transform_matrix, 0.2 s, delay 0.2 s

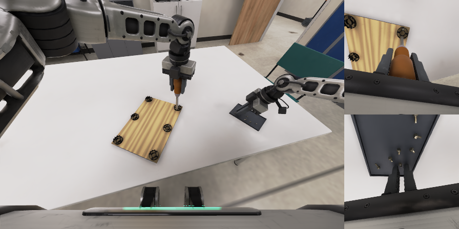R 481 -339 18, 15 34 -93, -91 42 0, 10. L 500 -24 147, -1 0 -100, -40 -92 0, 37. Base. Head 0 52. Camera 115 0 464, 62 0 -79, 0 -100 0
right matrix: -0.388 -0.908 0.154 0.481 -0.842 0.418 0.341 -0.339 -0.374 0.003 -0.927 0.018; gripper: 0.010
left matrix: 0.918 -0.397 -0.011 0.500 -0.397 -0.918 0.000 -0.024 -0.010 0.004 -1.000 0.147; gripper: 0.037
base: 0.000 0.000 0.000
head: -0.002 0.908

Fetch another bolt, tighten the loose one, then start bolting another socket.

right matrix: -0.388 -0.909 0.154 0.480 -0.842 0.418 0.341 -0.339 -0.374 0.002 -0.927 0.018; gripper: 0.006
left matrix: 0.918 -0.397 -0.011 0.500 -0.397 -0.918 0.000 -0.023 -0.010 0.004 -1.000 0.146; gripper: 0.027
head: 0.000 0.906
